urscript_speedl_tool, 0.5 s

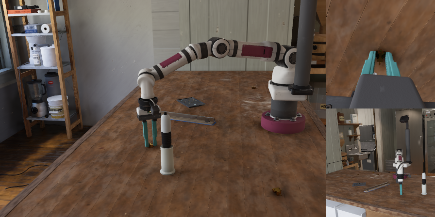R -67 499 1132, 1 100 0, 97 -1 24, 19. Camera 516, -1 31 95, 100 4 0

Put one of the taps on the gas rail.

speedl(in_tool([0.000, 0.000, 0.001, 0.00, 0.00, -0.02]), a=5)
rq_move(210)
